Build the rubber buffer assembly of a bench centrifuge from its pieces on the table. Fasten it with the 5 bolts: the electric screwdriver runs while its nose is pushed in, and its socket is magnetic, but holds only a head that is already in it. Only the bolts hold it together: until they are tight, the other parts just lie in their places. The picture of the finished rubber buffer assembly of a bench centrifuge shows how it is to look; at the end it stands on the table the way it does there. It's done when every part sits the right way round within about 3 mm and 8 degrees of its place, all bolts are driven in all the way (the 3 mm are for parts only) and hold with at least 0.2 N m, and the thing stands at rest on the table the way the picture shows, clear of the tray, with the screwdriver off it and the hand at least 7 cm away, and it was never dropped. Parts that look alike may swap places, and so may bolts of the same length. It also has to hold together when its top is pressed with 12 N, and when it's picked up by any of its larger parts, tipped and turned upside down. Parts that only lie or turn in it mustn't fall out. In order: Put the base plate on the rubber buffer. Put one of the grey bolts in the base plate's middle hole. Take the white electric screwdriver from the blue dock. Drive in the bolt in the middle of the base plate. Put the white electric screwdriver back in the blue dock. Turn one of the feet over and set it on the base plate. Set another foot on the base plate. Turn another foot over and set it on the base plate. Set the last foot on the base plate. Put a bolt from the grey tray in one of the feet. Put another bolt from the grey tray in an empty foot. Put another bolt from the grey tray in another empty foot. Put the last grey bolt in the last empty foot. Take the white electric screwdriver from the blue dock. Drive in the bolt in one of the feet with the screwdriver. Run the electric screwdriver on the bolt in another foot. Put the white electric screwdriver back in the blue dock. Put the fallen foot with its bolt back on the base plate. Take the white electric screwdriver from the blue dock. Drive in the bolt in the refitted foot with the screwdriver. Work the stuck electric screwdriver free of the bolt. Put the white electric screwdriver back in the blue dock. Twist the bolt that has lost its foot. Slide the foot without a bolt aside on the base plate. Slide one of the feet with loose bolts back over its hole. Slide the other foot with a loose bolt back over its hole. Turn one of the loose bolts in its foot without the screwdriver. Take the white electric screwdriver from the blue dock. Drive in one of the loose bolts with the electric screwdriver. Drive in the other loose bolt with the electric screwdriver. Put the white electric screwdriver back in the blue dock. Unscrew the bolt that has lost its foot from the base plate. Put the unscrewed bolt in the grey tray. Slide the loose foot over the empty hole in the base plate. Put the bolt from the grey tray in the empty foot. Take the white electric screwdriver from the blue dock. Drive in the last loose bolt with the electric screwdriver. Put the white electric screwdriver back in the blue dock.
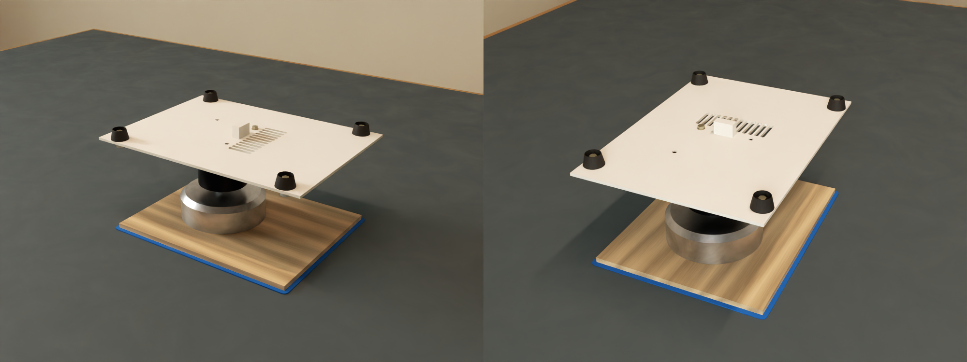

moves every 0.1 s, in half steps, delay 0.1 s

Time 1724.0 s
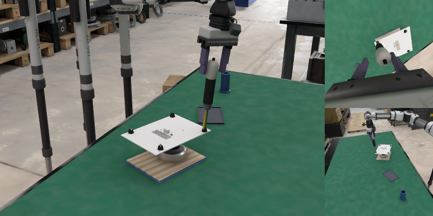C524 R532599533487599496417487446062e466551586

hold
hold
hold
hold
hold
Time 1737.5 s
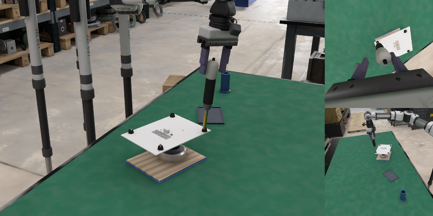C524 R532599533487599496417487446062e466551586

hold
hold
hold
hold
hold
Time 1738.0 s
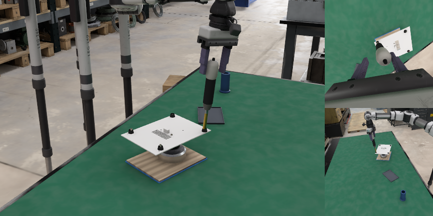C524 R532599533487599496417487446062e466551586

hold
hold
hold
hold
hold
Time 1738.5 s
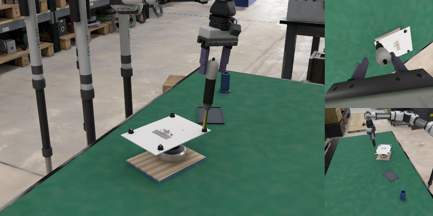C524 R532599533487599496417487446062e466551586

hold
hold
hold
hold
hold
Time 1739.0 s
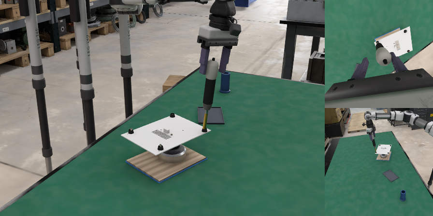C524 R532599533487599496417487446062e466551586

hold
hold
hold
hold
hold
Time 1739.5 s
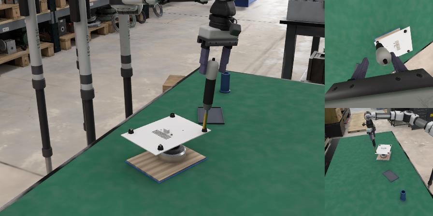C524 R532599533487599496417487446062e466551586

hold
hold
hold
hold
hold
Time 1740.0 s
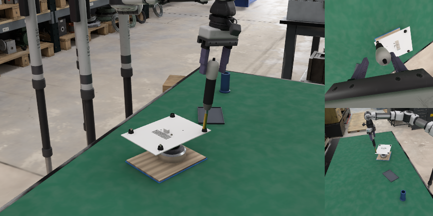C524 R532599533487599496417487446062e466551586

hold
hold
hold
hold
hold
